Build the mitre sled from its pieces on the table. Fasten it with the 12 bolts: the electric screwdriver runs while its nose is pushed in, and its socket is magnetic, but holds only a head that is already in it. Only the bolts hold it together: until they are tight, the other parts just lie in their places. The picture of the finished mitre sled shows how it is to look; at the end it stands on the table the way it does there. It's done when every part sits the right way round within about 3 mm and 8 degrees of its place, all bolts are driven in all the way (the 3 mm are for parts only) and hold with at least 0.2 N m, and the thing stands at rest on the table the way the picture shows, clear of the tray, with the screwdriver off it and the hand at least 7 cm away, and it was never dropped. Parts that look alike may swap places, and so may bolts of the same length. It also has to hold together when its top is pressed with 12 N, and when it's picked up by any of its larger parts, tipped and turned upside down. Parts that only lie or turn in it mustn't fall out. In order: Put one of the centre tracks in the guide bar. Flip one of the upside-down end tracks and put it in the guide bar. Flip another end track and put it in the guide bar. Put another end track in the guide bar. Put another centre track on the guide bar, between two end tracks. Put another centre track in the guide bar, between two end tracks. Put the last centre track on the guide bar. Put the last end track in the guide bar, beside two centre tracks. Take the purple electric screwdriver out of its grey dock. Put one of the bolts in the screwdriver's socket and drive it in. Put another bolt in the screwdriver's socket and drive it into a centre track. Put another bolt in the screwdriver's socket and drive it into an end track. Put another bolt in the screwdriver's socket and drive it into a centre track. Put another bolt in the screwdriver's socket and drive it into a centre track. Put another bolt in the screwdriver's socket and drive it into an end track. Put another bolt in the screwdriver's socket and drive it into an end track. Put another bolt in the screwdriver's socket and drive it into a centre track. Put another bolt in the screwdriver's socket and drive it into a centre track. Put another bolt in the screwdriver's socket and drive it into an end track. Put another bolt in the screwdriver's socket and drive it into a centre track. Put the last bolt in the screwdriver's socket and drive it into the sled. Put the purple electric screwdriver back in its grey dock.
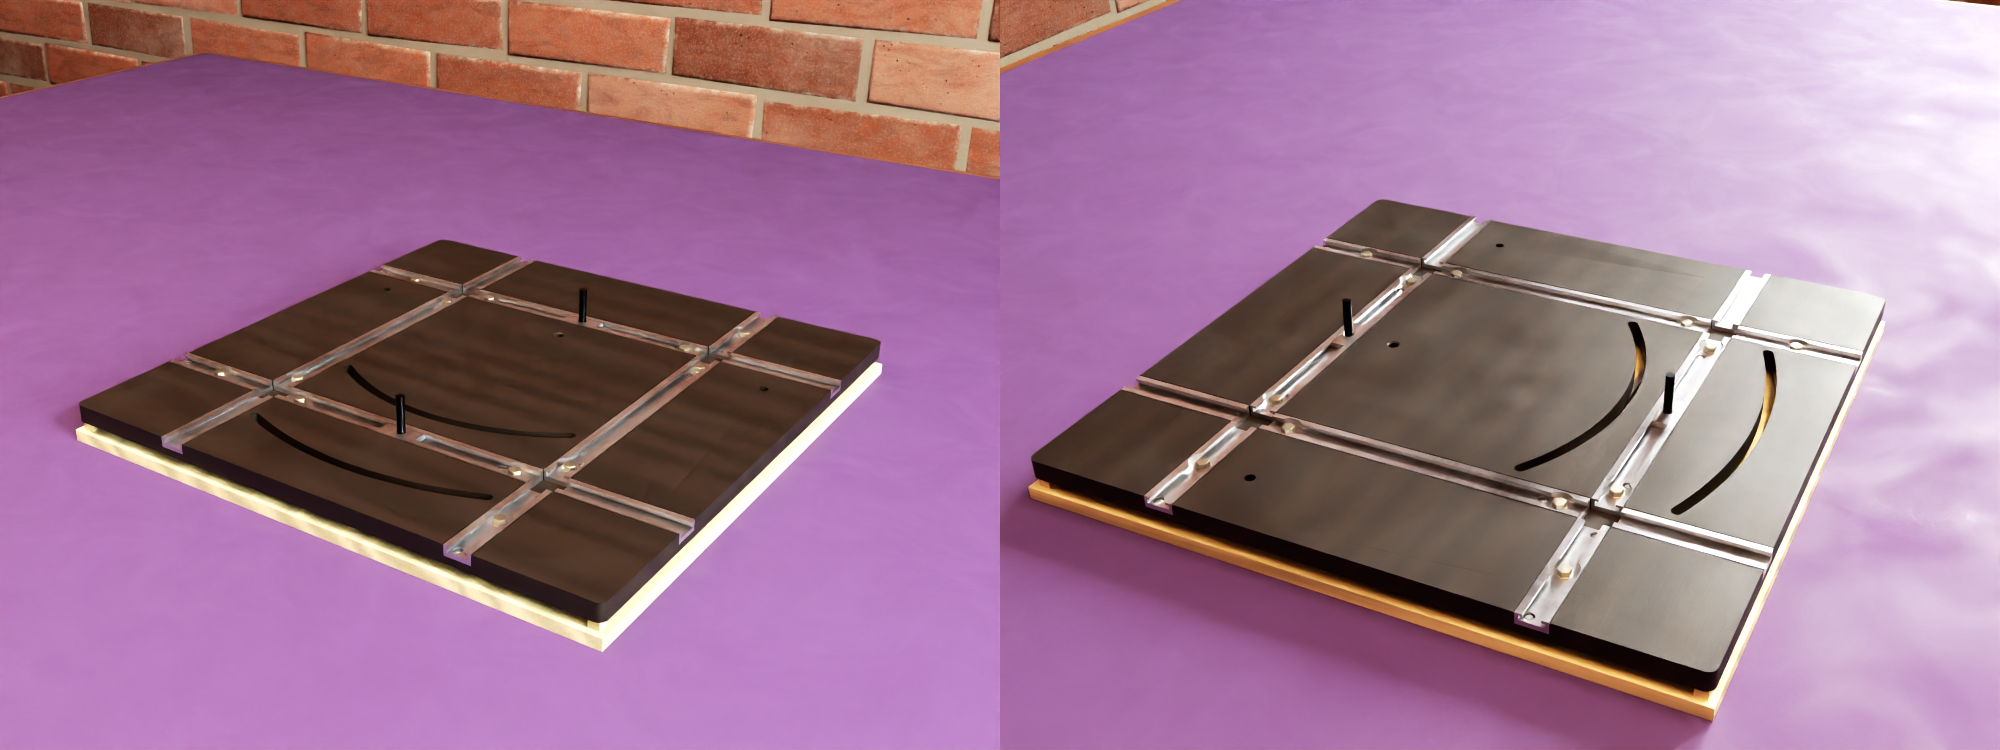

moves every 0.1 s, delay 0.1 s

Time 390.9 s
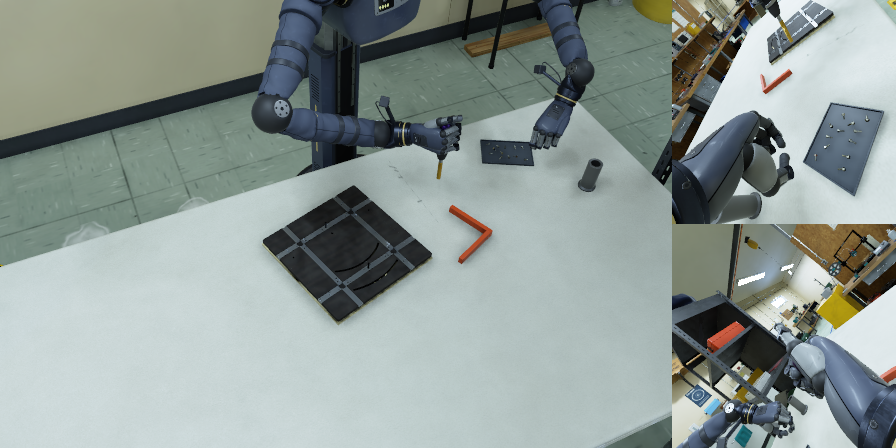C550 R579775565590486541538482409000t566595580i521537572m505532564r489530563l471543573e462752545 L640821591499600500561501579001t517465606i518441608m506457574r490459565l479461559e645754683

hold
L500501500
L500500500
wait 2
L500500501499501500500
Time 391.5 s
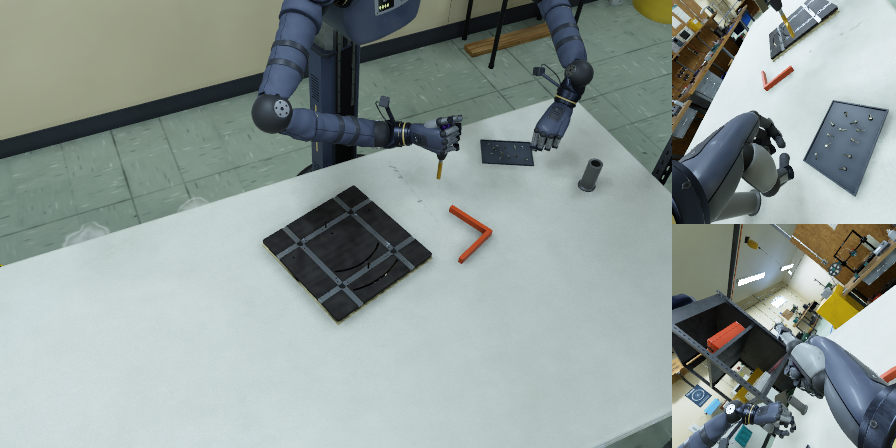C550 R579775565590486541538482409000t566595580i521537572m505532564r489530563l471543573e462752545 L640822590500600499561501580001t517465606i518441608m506457574r490459565l479461559e645754683

L501500501498503498500
R503500501501500501500 L502499501496505496500
R509500503502500501500 L503498500494508493500
R520501506505499500500 L504497500492510491500
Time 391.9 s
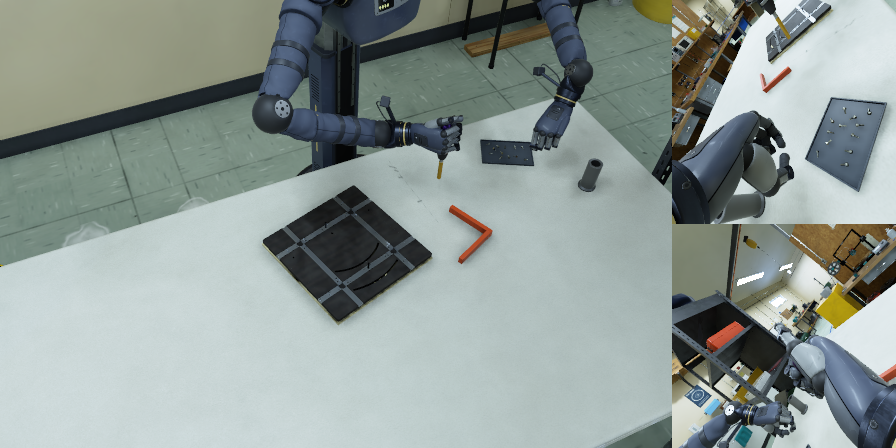C550 R580776565590486541538484409000t566595580i521537572m505532564r489530563l471543573e463753545 L641822590506600494566501575001t517465606i518441608m506457574r490459565l479461559e645754685

R533502509509499500500 L505497500491511491500
R542503511512499501500e540516500 L505498501491511492500
R546505512514499501500m500501496 L505498502490512492500
R548506512514499500500 L505498502489512492500
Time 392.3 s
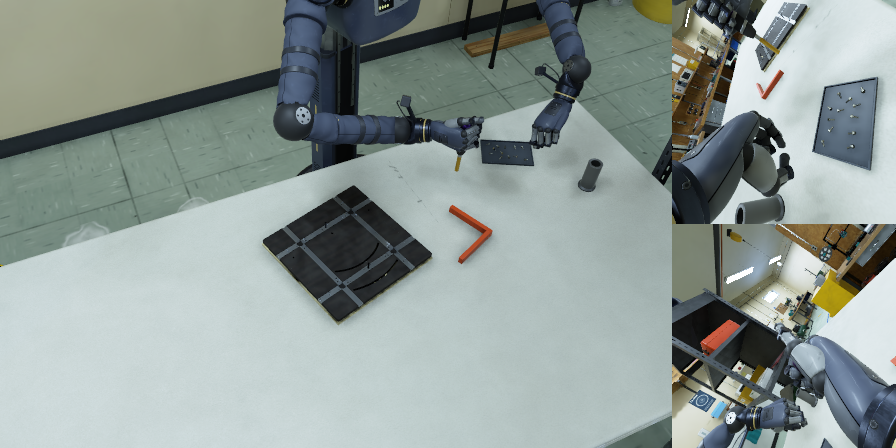C550 R597777569589479539540499408000t566595580i521537572m505532564r489530563l471543573e479760545 L644821590516596478578501562001t517465606i518441608m506457574r490459565l479461559e646755689

R550507513515499500500e548517510 L504498501489512492500
R549509514515499501500 L505500501489511493500
R548510515514500501500e545514517 L505500500488511494500
R546512514514500501500 L505501501488511494500
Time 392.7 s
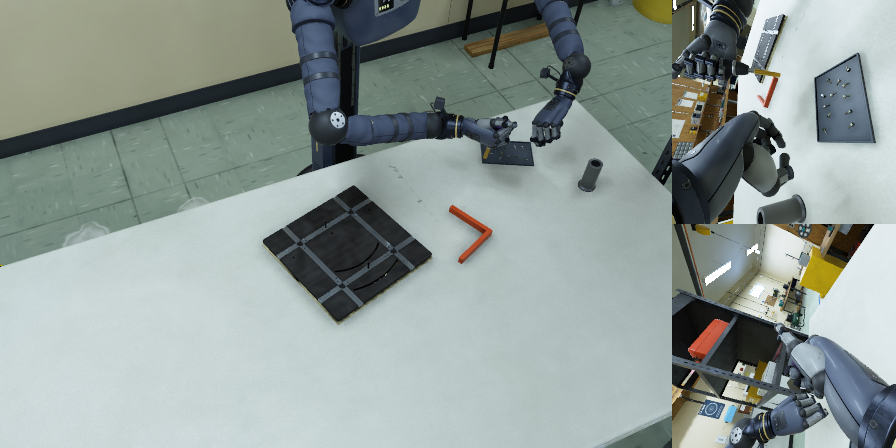C550 R618781575589470535542519411000t566595580i521537572m505532564r489530563l471543573e499768551 L646820589521589459588501547001t517465606i518441608m506457574r490459565l479461559e645757693

R545512513513500501500r500501497 L506501501488511494500
R538513513511500501500e536510522 L506501501488512495500
R528514513508500501500 L506501501487512495500
R516515512505501501500m500501496 L506503501487512496500
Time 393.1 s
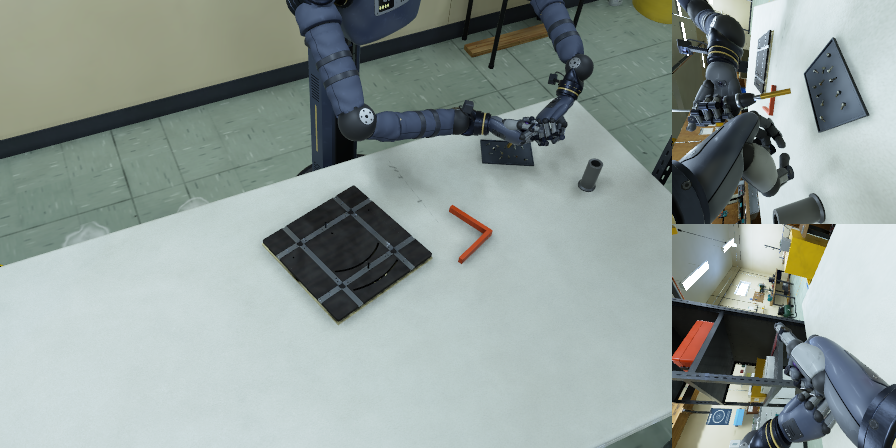C550 R635786581588464531543533416000t566595580i521537572m505532564r489530562l471543573e514773561 L649820589519577440595501531001t517465606i518441608m506457574r490459565l479461559e642761696

R506514511 L505503501487512497500
R501512509 L505503500487512497500
R499508505i501500497 L507504500487512497500
R500504503 L507504499487511498500
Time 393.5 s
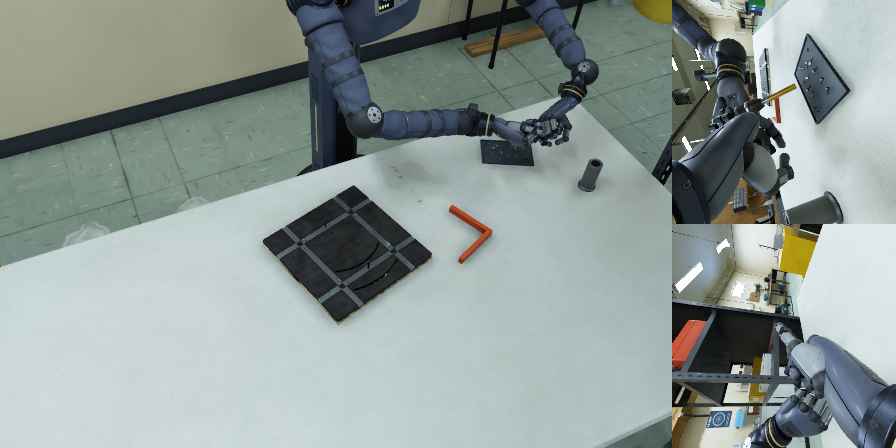C550 R637791585589464529542534416000t566595580i521537572m505532564r489530562l471543573e516776566 L651821589510563423599501513001t517465606i518441608m506457574r490459565l479461559e639766694

R500502501 L506504500488510498500
L504504500490509499500
L503502499493506499500
L502501499496503499500
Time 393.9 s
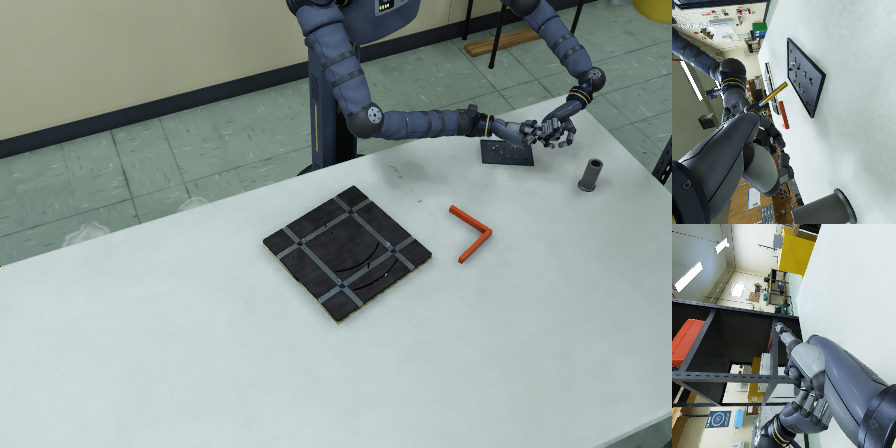C550 R637792585589464529542535416000t566595580i522537572m505532564r489530562l471543573e516776566 L653822589500551414600501500001t517465606i518441608m506457574r490459565l479461559e637769689

hold
R500499501
hold
hold
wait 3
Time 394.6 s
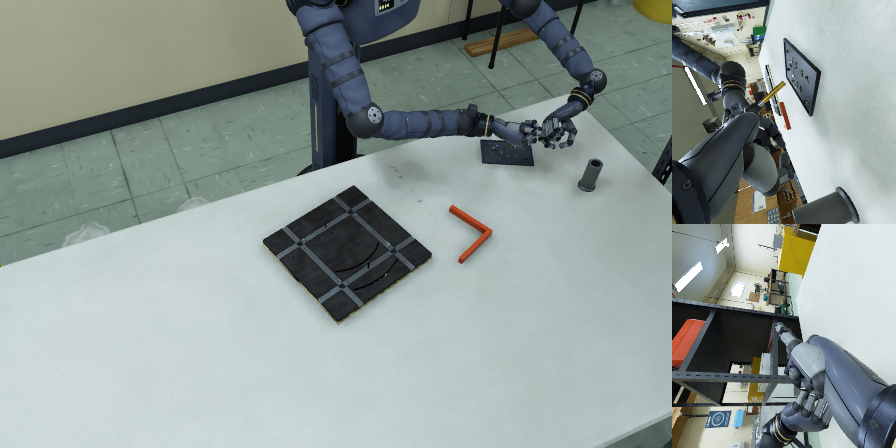C550 R637792585589464529542535416000t566595580i522537572m505532564r489530562l471543573e516776566 L653822588500550413600500500001t517465606i518441608m506457574r490459565l479461559e637770688

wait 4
L499499501
L495497505
L490494510
L483489519
L476485527
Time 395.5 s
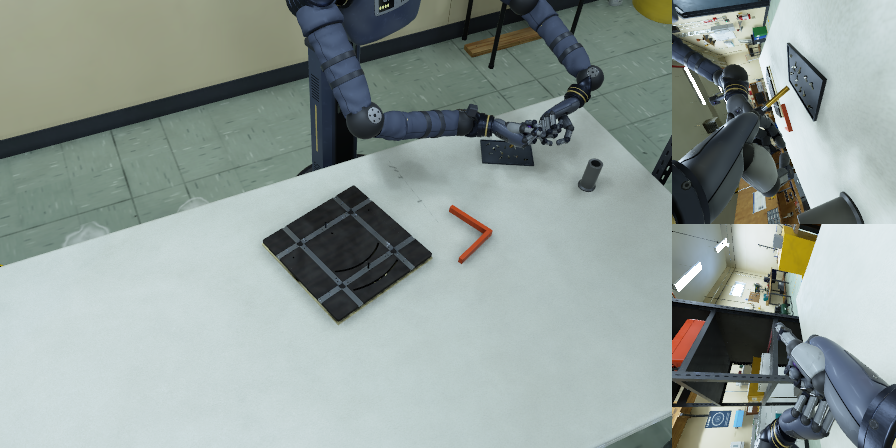C550 R637792585589464529542535416000t566595580i522537572m505532564r489530562l471543573e516776566 L649820593500550413600500500001t517465606i518441608m506457574r490459565l479461559e637769696

L471483529
L468483527
L468489518
L468496507500501501500
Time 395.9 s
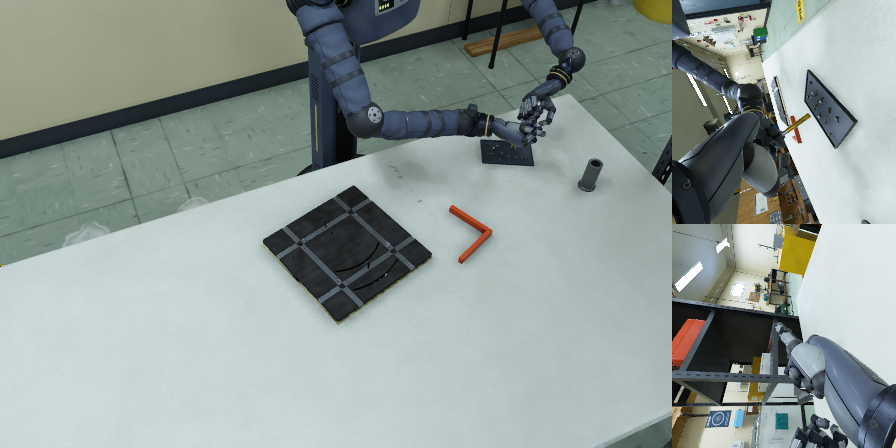C550 R637792585589464529542534416000t566595580i522537572m505532564r489530562l471543573e517776566 L636813604500550414600500500001t517465606i518441608m506457574r490459565l479461559e637763714

L470500500
L474502497
L480502497
L486501498
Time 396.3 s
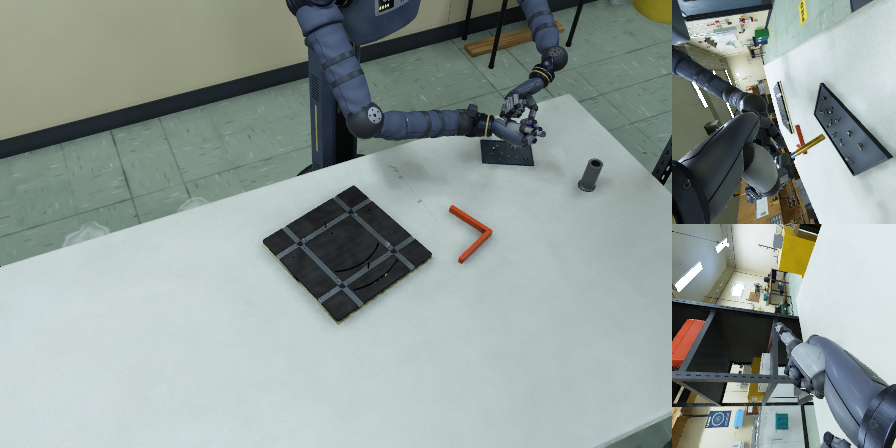C550 R637792585589464529542535416000t566595580i522537572m505532564r489530562l471543573e516776566 L625814603499550414600500499001t517465606i518441608m506457574r490459565l479461559e636764715

L493501499
hold
L500500500
hold
hold
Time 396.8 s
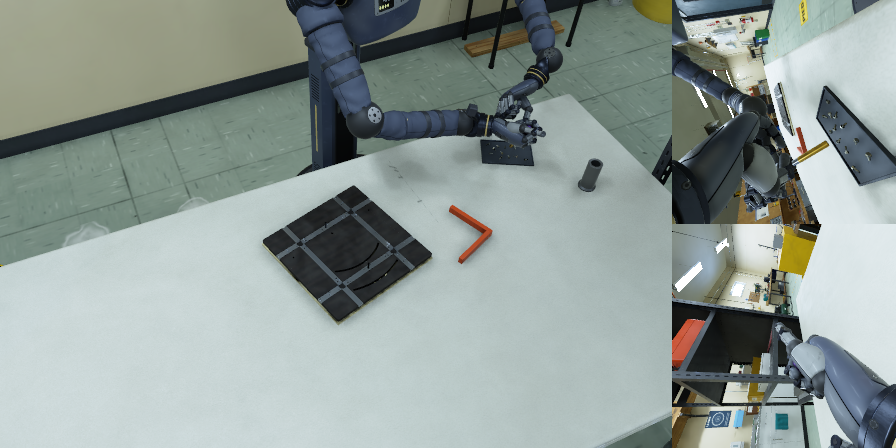C550 R637792585589464529542535416000t566595580i522537572m505532564r489530562l471543573e516776566 L623814602499550414600501499001t517465606i518441608m506457574r490459565l479461559e636764715

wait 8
R500498499 L500499502
R500495497 L500497504
R497490493e497493490 L500495506501498500500
R490485489498500501500 L501494507503496500500
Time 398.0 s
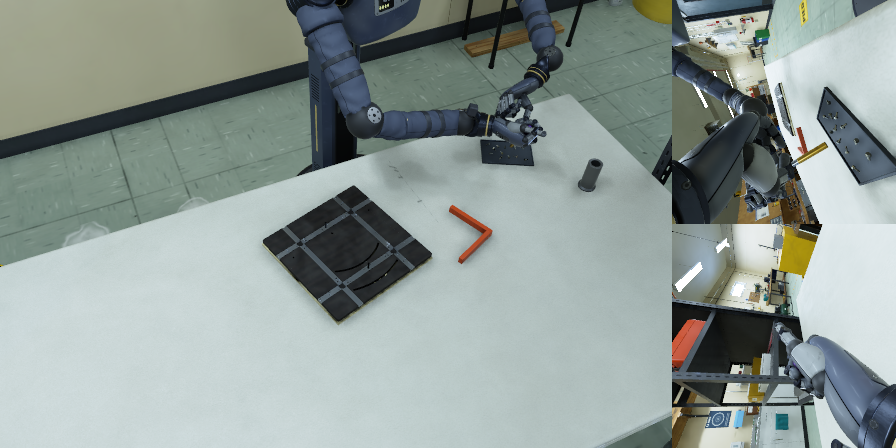C550 R636790584589464529542535416000t566595580i522537572m505532564r489530562l471543573e516775564 L624813604500551414600501500001t517465606i518441608m506457574r490459565l479461559e636763717

R480483485494500501500 L502494504505492500500
R467483484491500501500e470487476 L503496498507489501500
R457484484488501501500 L504499494509486501500
R452485485486501501500r500501497 L505500492510485502500
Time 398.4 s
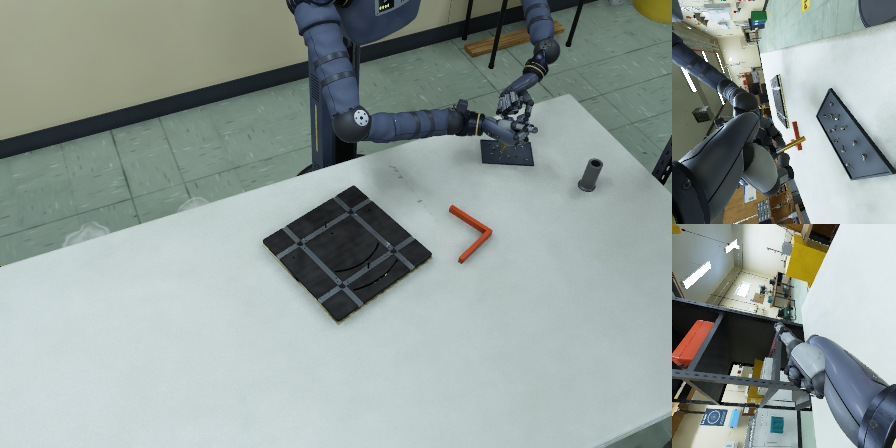C550 R623783577590469532540524412000t566595580i522537572m505532564r489530562l471543573e504770554 L626812604512559421599501516001t517465606i518441608m506457574r490459565l479461559e638758719

R450487486486500501500m500501496e455483478 L506500492511485502500
R449488486486500501500 L507500492511486503500
R450489487486501501500 L507500491511486504500
R450491488486500501500e454480490 L506501491512486505500
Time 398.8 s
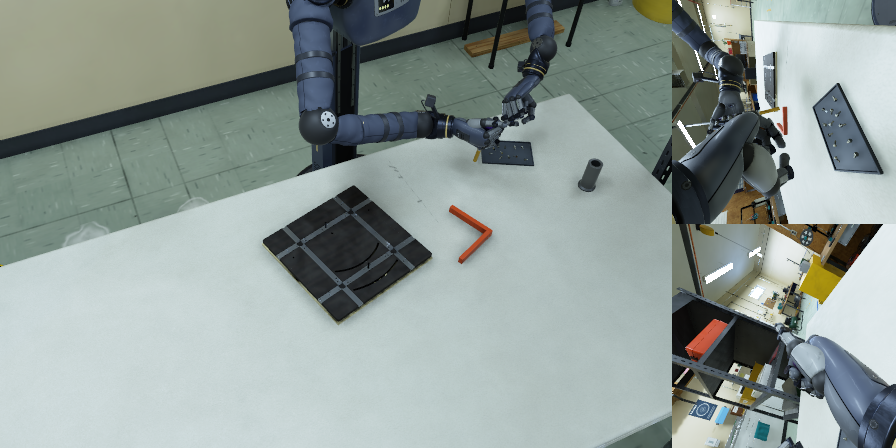C550 R602778571591479537539506408000t566595580i522537572m505532563r489530562l471543573e483762546 L629813601525572435593501537001t517465606i518441608m506457574r490459565l479461559e642754714

R451492488486500500500i500500496 L507502492512486506500
R452492487486500500500 L507502492512487507500
R460494489488500501500m500501496r500501497e462479499 L507502492512488507500
R473496492492499501500 L508503492513488508500
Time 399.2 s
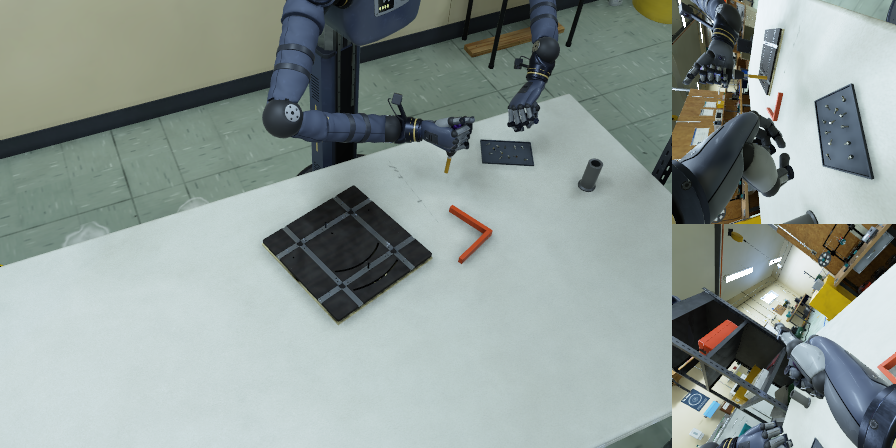C550 R582776565591487539538489408000t566595580i522537571m505532563r489530562l471543573e464753544 L632814598528585455584501554001t517465606i518441608m506457574r490459565l479461559e644753707

R486498496495499500500 L509503491513488509500
R495500498m500501496 L509503491512489509500
R499500500r500501497 L508503492511490509500
L508504492511491510500
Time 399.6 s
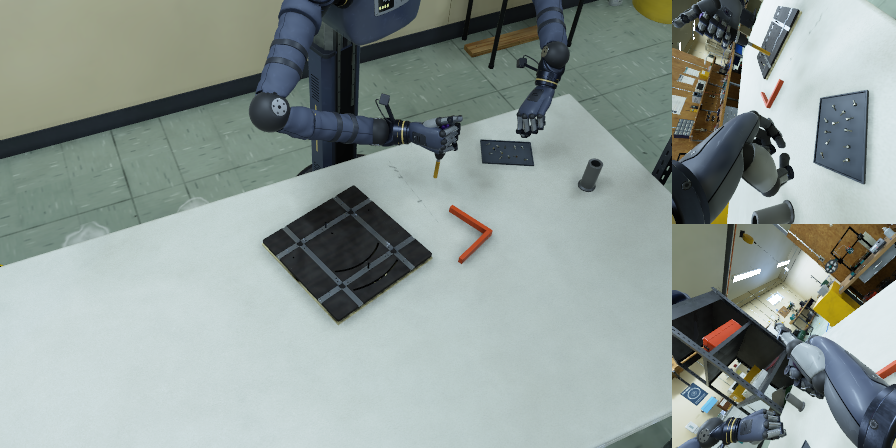C550 R578775564591489541539485409000t566595580i522537571m505532563r489530562l471543573e461751544 L636816595521595475574501568001t517465606i518441608m506457574r490459565l479461559e645754698

L509504491512491512500
L509505492512491512500
L508505492510492511500
L507507494508494509500
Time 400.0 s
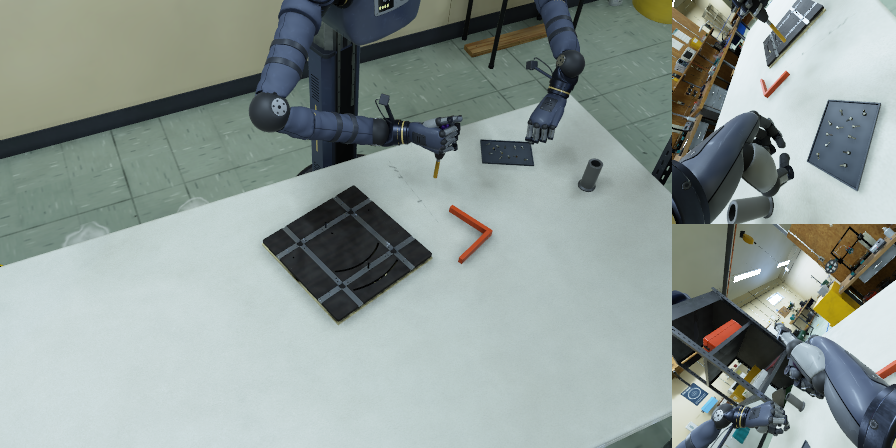C550 R578775564591489541539485409000t566595580i522537571m505532563r489530562l471543573e461751544 L639819592506600494564501577001t517465606i518441608m506457574r490459565l479461559e645756688

L505508496506496507500
L502508498503497504500
L501506499501499501500
hold
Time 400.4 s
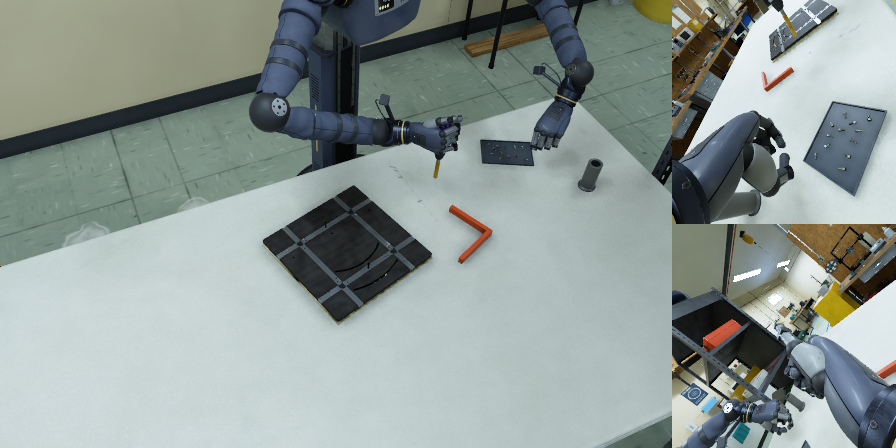C550 R578775564591488541539485409000t566595580i522537571m505532563r489530562l471543573e461751544 L640822591499600500561501580001t517465606i518441608m506457574r490459565l479461559e644757684

hold
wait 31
L499500501i500501499
L497501501500502500500t501498499i501504498m500500499r500500499l500500499
L495504502500505501500t501495498i501506497m500500497r500500497l501500497
